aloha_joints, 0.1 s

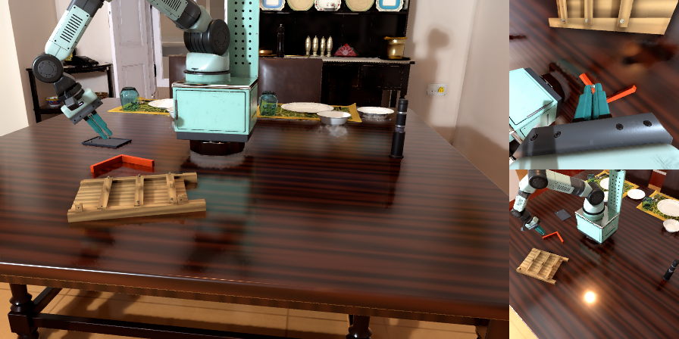R joints 25 55 -21 97 27 68 82, 326 -254 125, -30 46 -84, 51 -67 -55, 6. Camera 1436 313 429, -94 -12 -33, -13 99 1
[0.438, 0.959, -0.363, 1.685, 0.472, 1.181, 1.436, 0.07]

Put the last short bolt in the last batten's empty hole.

[0.413, 0.994, -0.292, 1.567, 0.474, 1.206, 1.372, 0.00]
